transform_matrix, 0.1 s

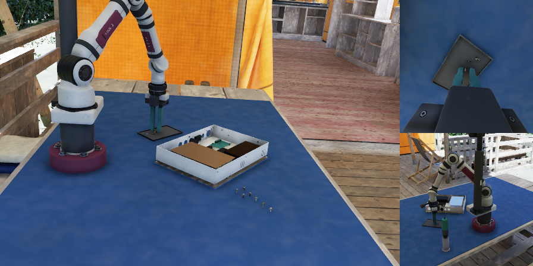R 227 281 22, 0 0 -100, -95 30 0, 15. Camera 283 -1167 557, 7 93 -35, 100 -5 8
matrix: -0.305 -0.952 0.000 0.227 -0.952 0.305 -0.001 0.281 0.001 -0.001 -1.000 0.022; gripper: 0.015

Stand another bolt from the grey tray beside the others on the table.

matrix: -0.182 -0.983 0.001 0.227 -0.983 0.182 -0.001 0.280 0.001 -0.001 -1.000 0.032; gripper: 0.012
